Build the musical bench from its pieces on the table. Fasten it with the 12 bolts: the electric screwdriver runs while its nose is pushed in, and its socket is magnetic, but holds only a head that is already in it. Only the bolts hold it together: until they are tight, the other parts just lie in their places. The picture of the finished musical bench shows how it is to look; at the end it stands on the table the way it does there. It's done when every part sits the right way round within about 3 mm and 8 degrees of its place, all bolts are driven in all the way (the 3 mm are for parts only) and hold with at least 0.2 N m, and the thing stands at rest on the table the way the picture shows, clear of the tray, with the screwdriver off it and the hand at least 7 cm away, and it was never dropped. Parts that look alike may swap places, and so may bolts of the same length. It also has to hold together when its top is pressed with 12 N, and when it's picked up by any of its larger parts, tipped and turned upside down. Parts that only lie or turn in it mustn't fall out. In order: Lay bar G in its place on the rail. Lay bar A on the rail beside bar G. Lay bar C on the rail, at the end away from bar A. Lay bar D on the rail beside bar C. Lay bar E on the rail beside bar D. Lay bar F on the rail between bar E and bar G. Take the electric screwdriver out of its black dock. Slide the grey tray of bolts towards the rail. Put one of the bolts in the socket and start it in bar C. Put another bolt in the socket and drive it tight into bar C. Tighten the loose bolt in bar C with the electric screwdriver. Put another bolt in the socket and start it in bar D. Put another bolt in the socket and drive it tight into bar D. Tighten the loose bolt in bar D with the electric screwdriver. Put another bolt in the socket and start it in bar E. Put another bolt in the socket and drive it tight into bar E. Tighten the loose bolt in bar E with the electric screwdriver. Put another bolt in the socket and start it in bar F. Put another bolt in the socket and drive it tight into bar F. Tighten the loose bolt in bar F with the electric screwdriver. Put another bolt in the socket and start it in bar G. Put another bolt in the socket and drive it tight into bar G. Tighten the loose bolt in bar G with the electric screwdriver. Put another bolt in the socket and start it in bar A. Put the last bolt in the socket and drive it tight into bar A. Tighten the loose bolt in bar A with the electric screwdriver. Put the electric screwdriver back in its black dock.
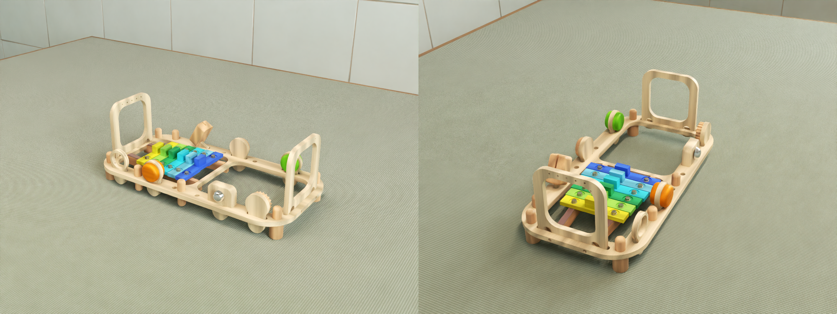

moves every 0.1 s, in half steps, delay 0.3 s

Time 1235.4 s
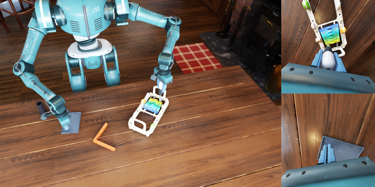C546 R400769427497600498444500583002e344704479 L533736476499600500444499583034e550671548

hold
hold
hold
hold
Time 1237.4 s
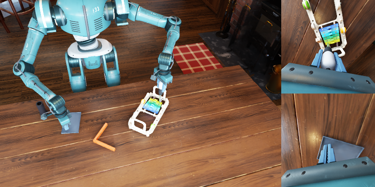C546 R400769427497600498444500583002e344704479 L533736476499600500444499583034e550671548

R500498500
R500492500 L496498501499500496500
R502486502502500498500 L492500500500500492500
R514480511508502488500 L482500499501500484500
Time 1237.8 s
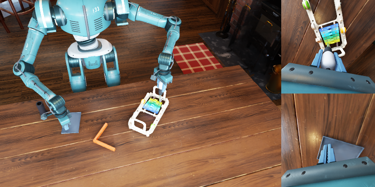C546 R400769427497600498444500583002e344704479 L533736476499600500444499583034e550671548

R531478525516506477500 L474504503499500476500
R555478544527512460500 L468506502500500469500
R577482561534516445500 L465508500502500467500
R595484571539520427500 L463510499503500465500
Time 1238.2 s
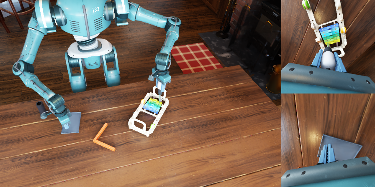C546 R401766428501600500445500583002e343704479 L531736475505600501444502583034e550671547

R602482576541522419500 L463508497504500467500
R604478578540522413500 L467506498503500471500
R601476572534522414500 L473496499500500480500
R594480564528520423500 L484482499500500490500
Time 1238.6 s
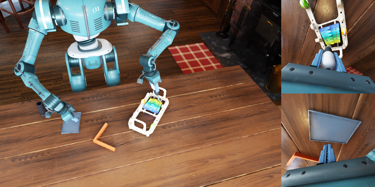C546 R416762440538590520454500589002e342710484 L524737475530596501447516583034e546674539

R585486553523516437500 L487464498
R578494544514512455500 L491446498501500506500
R569498532507508474500 L489432498500500512500
R557500522504504489500 L488426500498500521500
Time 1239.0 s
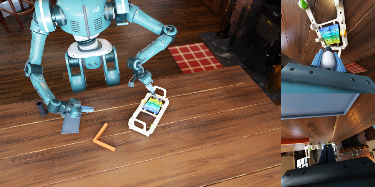C546 R436758455584546529468499595002e346723500 L519737475544590502450523583034e542676531

R548502515 L483428497497496529500
R532502510e513500495 L475442495497490539500e514476518
R520502506 L458458494494484544500
R507502503 L437476490493470540500
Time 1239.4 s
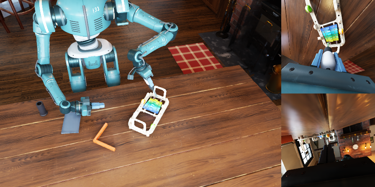C546 R451757462594523526474499596002e356729508 L516724475536593502448519583034e544671532

R503500504 L418488487494456532500
L403498482496444519500
L394504479498436509500
L387508475500430502500
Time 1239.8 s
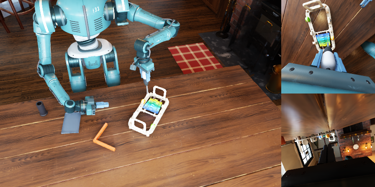C546 R456758464594523526474499596002e358729508 L508714473508600500434505575034e546669534

L388512477500430500500e441514426
L388512479500430500500e438506430
L393510482498432500500e439492434
L405510483498438500500
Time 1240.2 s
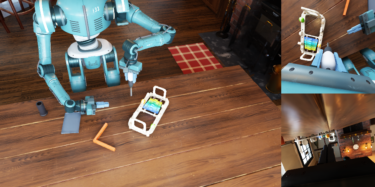C546 R456758464594523526474498596002e358729508 L486715469499600500408500539034e537673522

L422510486500448500500
L447506490500464502500
L466502492500478500500
L485500499498490500500
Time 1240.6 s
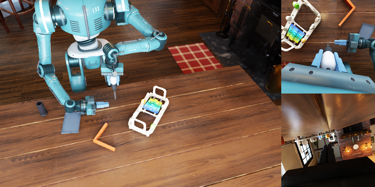C546 R456758464594523526474498596002e358729508 L464718464500600499400500492034e524674508

hold
L500498502
hold
hold
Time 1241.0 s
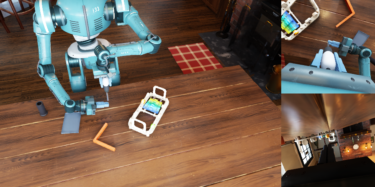C546 R456758464594523526474498596002e358729508 L456719463500600499404500473034e518675504

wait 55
L500500500
L500508500
L501520504
L501522504
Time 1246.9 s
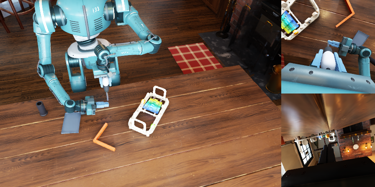C546 R456758464594523526474498596002e358729508 L456719463500600499404500474034e518675504

L501518504
L500510502
L498506502
hold
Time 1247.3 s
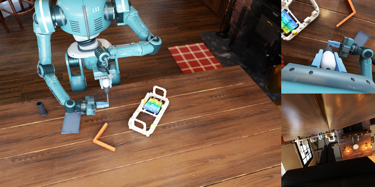C546 R456758464594523526474498596002e358729508 L456722463500600499404500474034e518677505

L500500500
hold
hold
hold
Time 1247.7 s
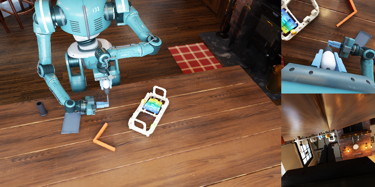C546 R456758464594523526474498596002e358729508 L456724464500600499404500474034e519678505

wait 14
L498500500
L498502502
hold
L500502500
L500502500
L500502500
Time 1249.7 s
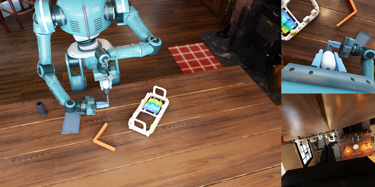C546 R456758464594523526474498596002e358729508 L456725464500600499404500474034e518678505

L500498500
hold
hold
hold
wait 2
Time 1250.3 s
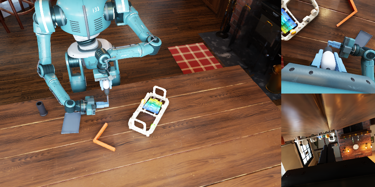C546 R456758464594523526474498596002e358729508 L456725464500600499404500474034e518678505

hold
hold
L500500500
hold
L500500502
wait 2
L498500502
hold
L496500501
L497498496
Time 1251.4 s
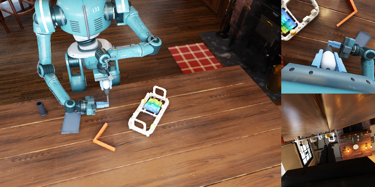C546 R456758464594523526474498596002e358729508 L456725464500600498404500474034e519678505

L499498496
L502500498
L502500500
hold
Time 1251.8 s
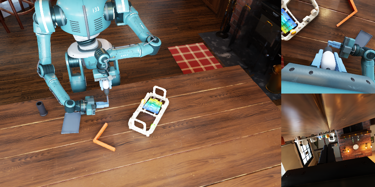C546 R456758464594523526474498596002e358729508 L456725464501600499404500474034e518678505

L500500502
L498500502
hold
hold
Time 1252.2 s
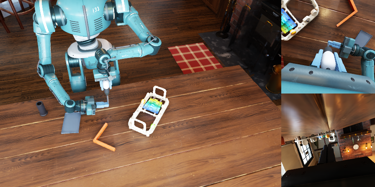C546 R456758464594523526474498596002e358729508 L456725464500600499404500474034e518678505

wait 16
L500500500500504502500
L502500500500516502500
L498500500500530500500
L500500500500538500500
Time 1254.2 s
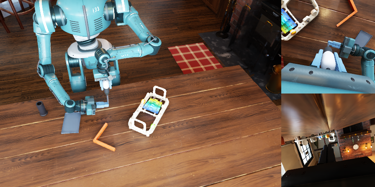C546 R456758464594523526474498596002e358729508 L456725464500600499404500474034e518678505

L500500500500538500500
L500500500500538500500
L500500502500538500500
L500498498502538500500
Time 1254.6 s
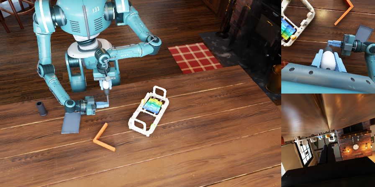C546 R456758464594523526474498596002e358729508 L456725464500600499400500492034e518678505

L500498500502538500500
L500498502500538500500
L500500502500538500500
L500498500502538500500
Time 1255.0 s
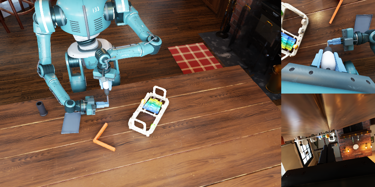C546 R456758464594523526474499596001e358729508 L456725464499600499402500520034e519677505

L502498500502538500500
L502498502500538500500
L502498502500538500500
L500498502500538498500
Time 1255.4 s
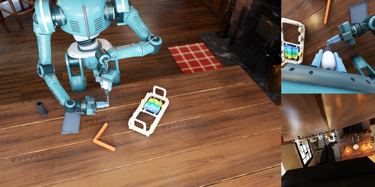C546 R456758464594523526474498596002e358729508 L455725464499600499411499546034e519676505

L500498498502536498500e499486496
L498498498502538498500
L498498502500534498500
L498498502500520498500
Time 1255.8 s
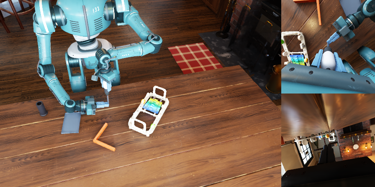C546 R456758464594523526474498596001e358729508 L455725464498600499427499569034e520676505

hold
hold
L502498500500500500500
hold
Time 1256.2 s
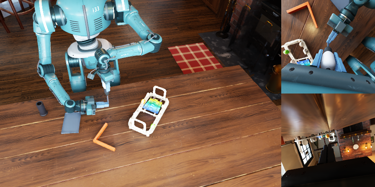C546 R456758464594523526474499596001e358728508 L455725464499600500444500583034e519674505

hold
hold
hold
hold
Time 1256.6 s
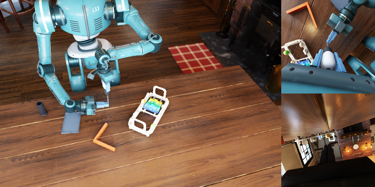C546 R456758464594523526474498596001e358728508 L455725464499600500445499583034e519674505

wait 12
L500496502
hold
hold
hold
hold
hold
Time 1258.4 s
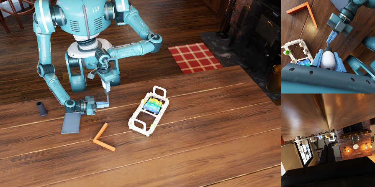C546 R456758464594523526474498596001e358728508 L455725464499600500445500583034e519674505

hold
hold
hold
hold
L500500500
L500502500
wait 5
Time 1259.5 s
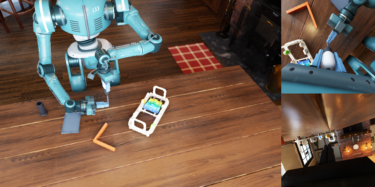C546 R456758464594523526474498596001e358728508 L455725464499600500445500583034e519674505

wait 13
R500500500500500500514
R500500500500500500508
hold
hold
hold
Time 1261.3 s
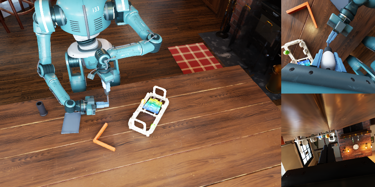C546 R456758464594523526474498596006e358728508 L455726464499600500445500583034e519674505

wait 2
R498500500
R496500501
R493500497 L500494500
R489502496 L502490500
R478502494 L502484500
R466502494 L508482500
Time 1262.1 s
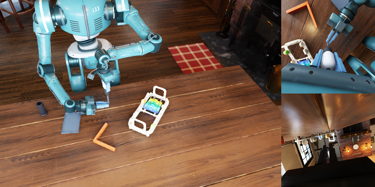C546 R456758464594523526474498596008e358728508 L455726464499600500445500583034e519674505

R453496491499496504500 L523478506
R441488491496492511500 L543476510
R427476493493486518500 L566476516
R414468500491480526500 L585478520
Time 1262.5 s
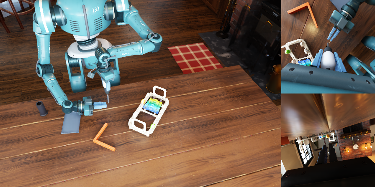C546 R451758463594523526474498596008e356728508 L456723464499600500445500583034e520673505

R405462504486472535500 L601480526
R401458507481468540500 L607482526
R400456507478466543500 L607486526
R398454507475464541500 L607488526
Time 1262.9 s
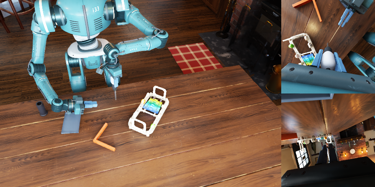C546 R437754461587536533465499594008e344724504 L469719467499600500445500583034e529670512

R395452506473464540500 L605490525e548480578
R393448502471464538500 L606494522
R394448500468464537500 L600500522
R396448498466464535500 L590510522
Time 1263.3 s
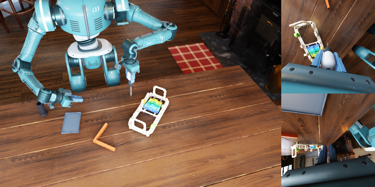C546 R416745463563565543444499583008e330712496 L491716473499600500445500583034e542668528

R393448496463464531500 L573524519
R393446496463464529500e437424502 L554536516
R393444494460464526500 L535546512
R397446495462466524500 L520546506
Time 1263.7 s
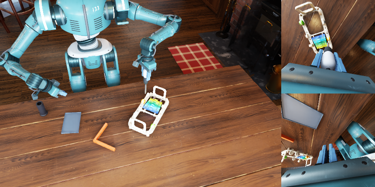C546 R394733462532587537426500567008e319699491 L512716478499600500445500583034e549665544

R410450497465470519500 L509536504
R428460497470476516500 L503524504
R453470497478482510500 L500510502
R471480497487488505500
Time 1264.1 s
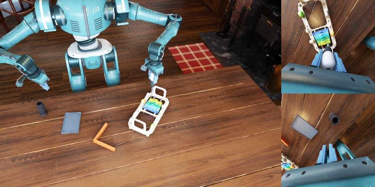C546 R372722461508599514411500546008e305682495 L520725480499600500445500583034e551668550

R485490499 L500498498
R496498499498500500500
R500502500
hold
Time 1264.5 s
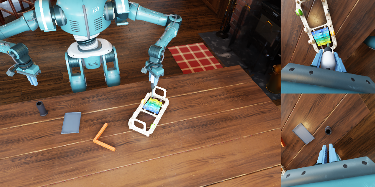C546 R361715461499600498406500533008e297671502 L521728481499600500445500583034e551669550

hold
hold
hold
hold
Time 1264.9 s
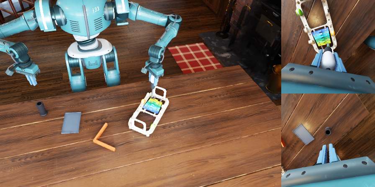C546 R360715461499600497406500533008e297670503 L521728481499600500445500583034e551669550

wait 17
L500502502
L503504504
L503506504
L501508504
L501510504
L501508504
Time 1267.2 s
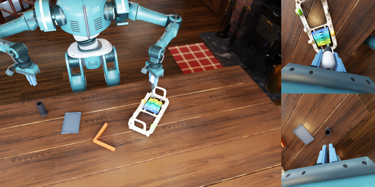C546 R361715461499600497406500533008e297670503 L521729481499600500445500583034e551669551

L501506504
L500506502
L500508500
L500506500
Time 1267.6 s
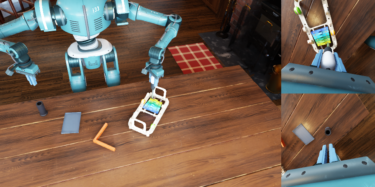C546 R361715461499600497406500533008e297670503 L521731482499600500445500583034e551669551

L498506500
L500506500
L500506500
L500498500
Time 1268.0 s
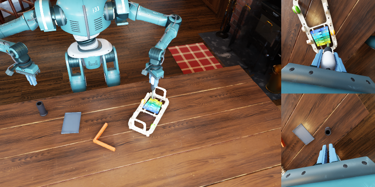C546 R361715461499600497406500533008e297670503 L521733482499600500445500583034e551670551

hold
hold
hold
hold
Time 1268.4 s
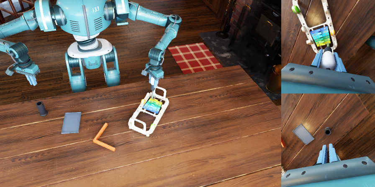C546 R360715461499600497406500533008e297670503 L521734482499600500445500583034e551670551

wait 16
L502500500
hold
hold
hold
L500498502
L498498502
hold
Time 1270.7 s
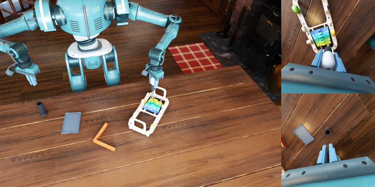C546 R361715461499600497406500533008e297670503 L522734482499600500445500583034e551670551

L498498498
L497498496
L499498496
L502496498
